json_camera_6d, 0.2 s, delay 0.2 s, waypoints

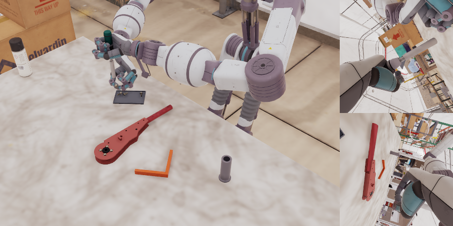R -229 -106 1678, -46 79 -41, 86 28 -43, 0, tips 24 50 133, 28 67 135, 9 55 79. L -304 -241 1508, -96 21 -19, 28 70 -66, 0, tips 47 -76 128, 30 -50 81, 8 -50 80. Base. Camera 1970, -3 -75 -66
{"right": {"position": [-0.229, -0.106, 1.678], "rotation": [0.225, 0.551, 0.804, 0.858, 0.280, -0.431], "gripper": 0.000, "thumb": [0.024, 0.050, 0.133], "index": [0.028, 0.067, 0.135], "middle": [0.009, 0.055, 0.079]}, "left": {"position": [-0.304, -0.241, 1.508], "rotation": [0.006, 0.687, 0.727, 0.283, 0.696, -0.660], "gripper": 0.000, "thumb": [0.047, -0.076, 0.128], "index": [0.030, -0.050, 0.081], "middle": [0.008, -0.050, 0.080]}, "base": [0.000, 0.000, 0.000]}

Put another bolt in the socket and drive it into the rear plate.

{"right": {"position": [-0.231, -0.106, 1.663], "rotation": [0.144, 0.601, 0.786, 0.918, 0.216, -0.333], "gripper": 0.000, "thumb": [0.029, 0.068, 0.122], "index": [0.031, 0.051, 0.123], "middle": [0.009, 0.055, 0.079]}, "left": {"position": [-0.305, -0.220, 1.527], "rotation": [0.010, 0.685, 0.728, 0.284, 0.696, -0.659], "gripper": 0.000, "thumb": [0.046, -0.079, 0.127], "index": [0.031, -0.058, 0.073], "middle": [0.008, -0.054, 0.077]}, "base": [0.000, 0.000, 0.000]}
